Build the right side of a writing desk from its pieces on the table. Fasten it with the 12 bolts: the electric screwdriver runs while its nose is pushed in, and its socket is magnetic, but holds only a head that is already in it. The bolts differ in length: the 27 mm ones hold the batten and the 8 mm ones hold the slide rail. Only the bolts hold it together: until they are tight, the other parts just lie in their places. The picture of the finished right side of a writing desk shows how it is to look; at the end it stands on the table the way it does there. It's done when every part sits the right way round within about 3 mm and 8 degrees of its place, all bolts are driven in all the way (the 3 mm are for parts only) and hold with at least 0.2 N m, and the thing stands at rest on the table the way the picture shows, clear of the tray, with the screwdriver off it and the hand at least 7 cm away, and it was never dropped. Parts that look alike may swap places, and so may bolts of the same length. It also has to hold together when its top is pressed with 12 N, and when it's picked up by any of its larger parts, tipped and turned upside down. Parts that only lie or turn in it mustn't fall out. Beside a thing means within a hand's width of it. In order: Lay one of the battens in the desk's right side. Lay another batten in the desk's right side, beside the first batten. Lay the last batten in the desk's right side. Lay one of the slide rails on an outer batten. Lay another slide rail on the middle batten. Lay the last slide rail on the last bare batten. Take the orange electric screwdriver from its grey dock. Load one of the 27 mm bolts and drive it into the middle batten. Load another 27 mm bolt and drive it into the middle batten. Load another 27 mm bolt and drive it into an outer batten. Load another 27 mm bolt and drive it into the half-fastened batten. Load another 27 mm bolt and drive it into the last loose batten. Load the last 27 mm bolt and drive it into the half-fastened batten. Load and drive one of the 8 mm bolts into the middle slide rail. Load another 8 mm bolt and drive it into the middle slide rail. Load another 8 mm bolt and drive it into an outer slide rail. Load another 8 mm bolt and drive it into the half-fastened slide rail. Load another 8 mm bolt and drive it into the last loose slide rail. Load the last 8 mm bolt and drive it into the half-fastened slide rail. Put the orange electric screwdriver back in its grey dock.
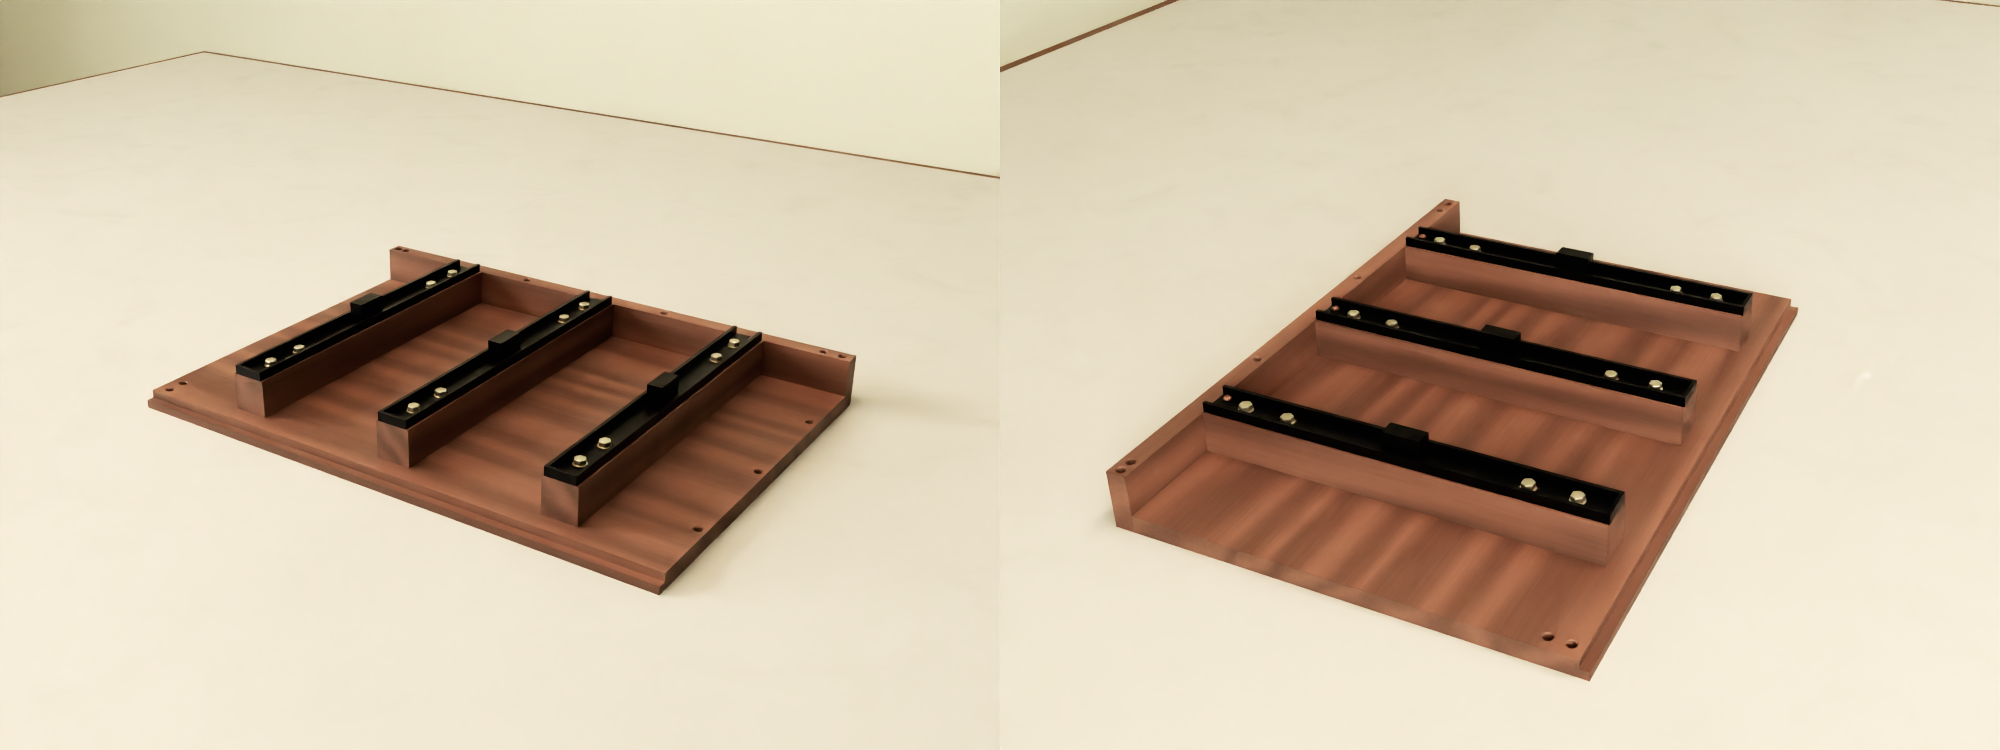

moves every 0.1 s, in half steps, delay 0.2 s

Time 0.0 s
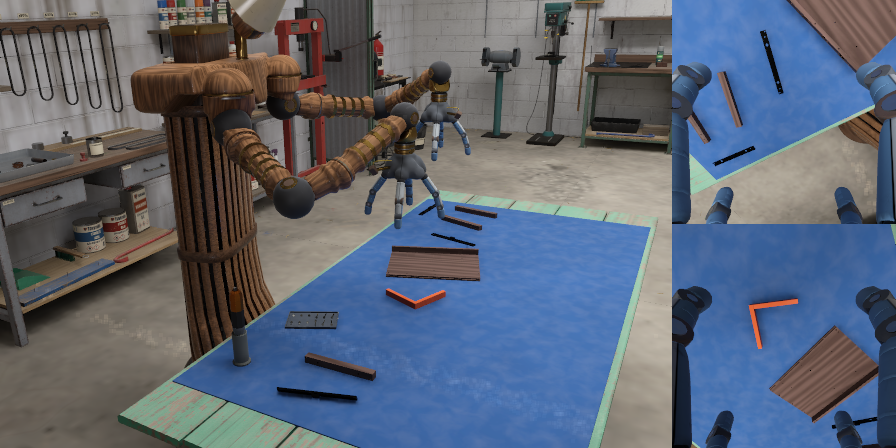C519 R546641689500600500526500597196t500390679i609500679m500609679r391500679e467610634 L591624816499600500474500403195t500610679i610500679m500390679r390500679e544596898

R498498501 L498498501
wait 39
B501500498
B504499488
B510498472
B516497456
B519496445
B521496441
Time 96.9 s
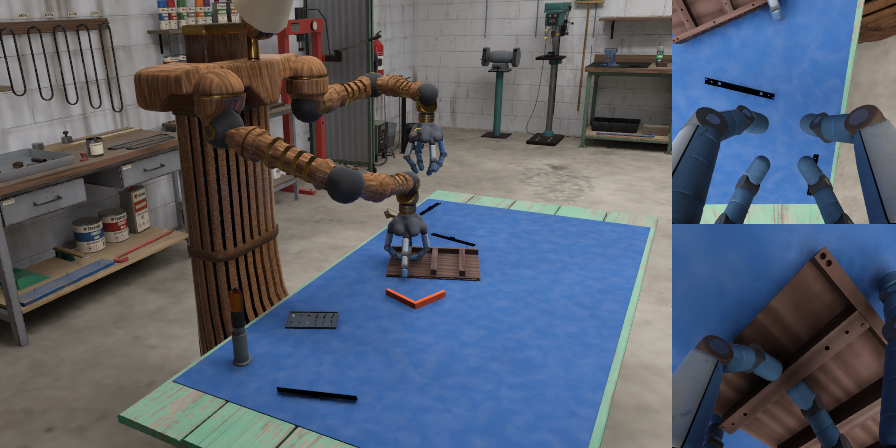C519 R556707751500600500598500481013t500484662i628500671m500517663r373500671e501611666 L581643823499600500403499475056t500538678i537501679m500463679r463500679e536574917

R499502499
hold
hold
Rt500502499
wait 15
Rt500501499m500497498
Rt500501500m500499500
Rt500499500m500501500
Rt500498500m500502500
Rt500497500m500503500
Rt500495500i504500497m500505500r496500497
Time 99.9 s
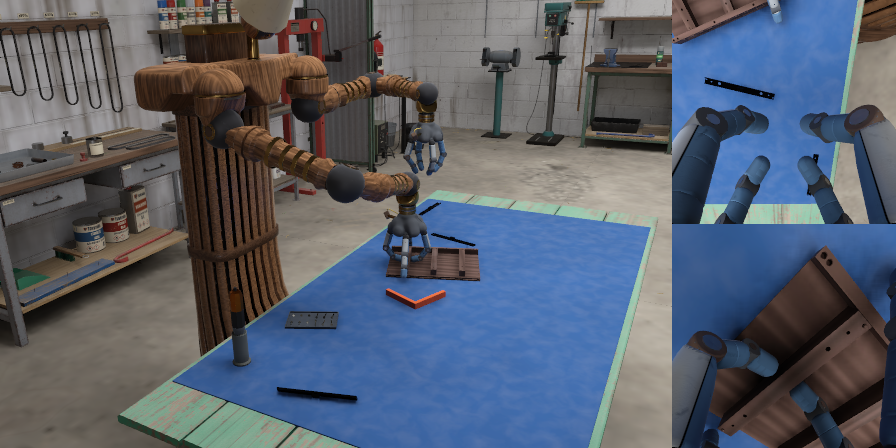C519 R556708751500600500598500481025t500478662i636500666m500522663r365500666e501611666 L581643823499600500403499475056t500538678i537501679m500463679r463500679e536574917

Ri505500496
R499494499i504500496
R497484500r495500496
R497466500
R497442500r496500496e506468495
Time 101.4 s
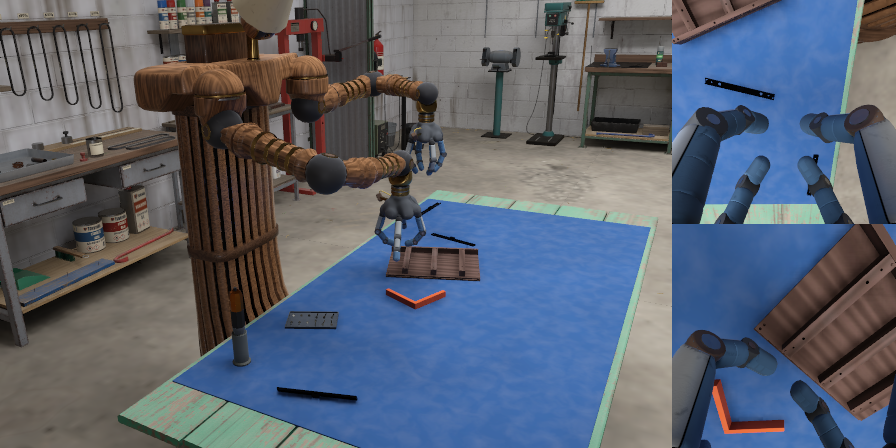C519 R547685727500600500598500481027t500477662i646500657m500523663r354500657e487598643 L581643823499600500403499475056t500538678i537501679m500463679r463500679e536573917

R458498402e424490442
R458498399
R461496400e422484455
R458494399499502501500
R455496402
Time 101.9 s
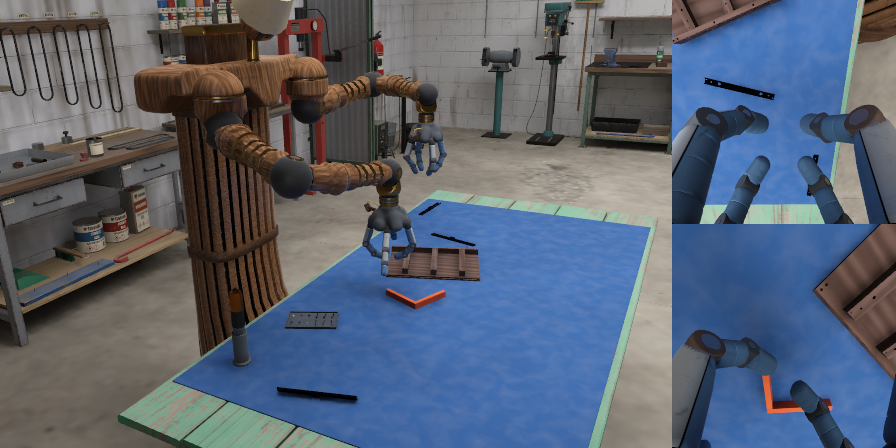C519 R537685704501600500598499481027t500477662i646500657m500523663r354500657e464595626 L581644823499600500403499475056t500538678i537501679m500463679r463500679e536574917

R457498404e419486466
R460494404
R461492402e423482476
R461494400
R461498400499502501500e427486486
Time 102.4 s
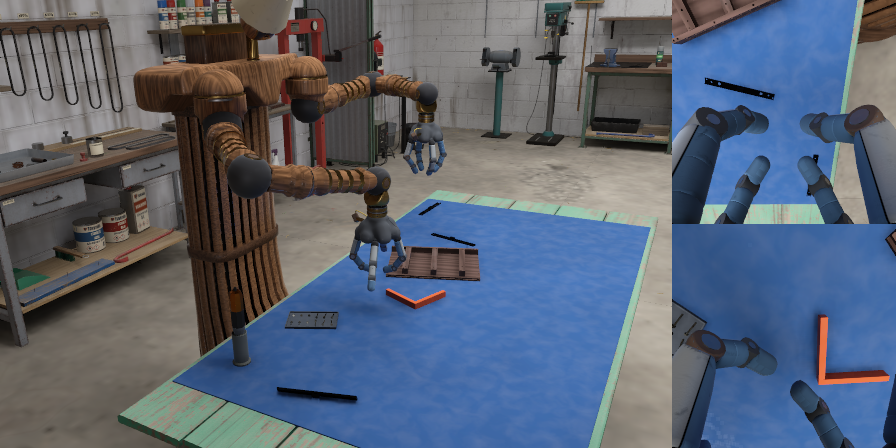C519 R524683673501600500598499480027t500477662i646500657m500523663r354500657e440590615 L581643823499600500403499475056t500538678i537501679m500463679r463500679e536574917

R461500400 Le507500496
R461500400500502500500
R460500401
R461498402e444490495
R464498402 Le504500496
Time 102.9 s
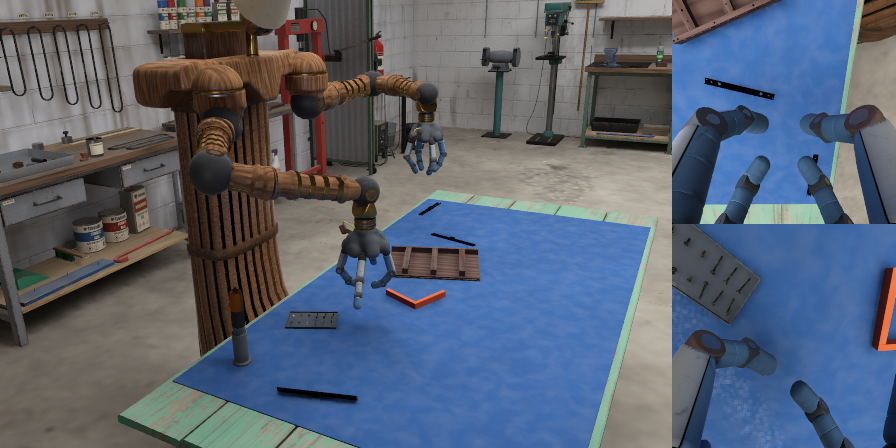C519 R515683648500600500598500479027t500477662i646500657m500523663r354500657e418586611 L581643823499600500403499475056t500538678i537501679m500463679r463500679e536574917

R462498404
R460496404497502500500
R455500408e459498503
R457498409
R457500406500502500500e470498503
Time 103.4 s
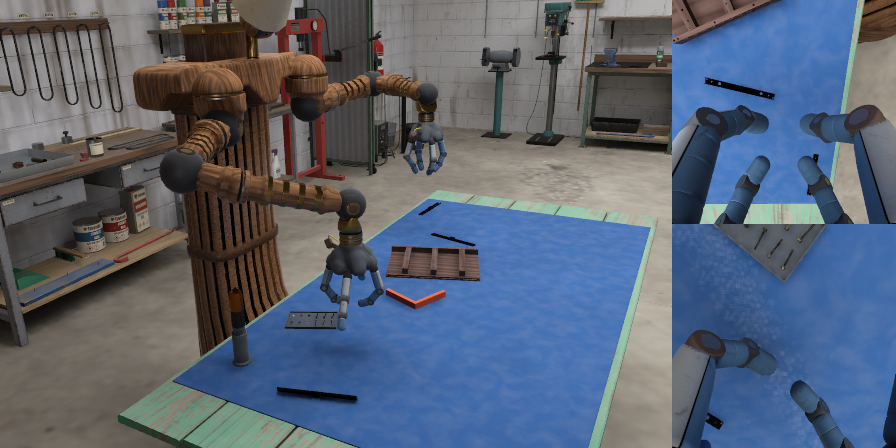C519 R505683621500600501598500479027t500477662i646500657m500523663r354500657e403585611 L581643823500600500403500475056t500538678i537501679m500463679r463500679e536574917

R460502404
R460500401
R460502401e487504501
R460502401
R460498401e497506500
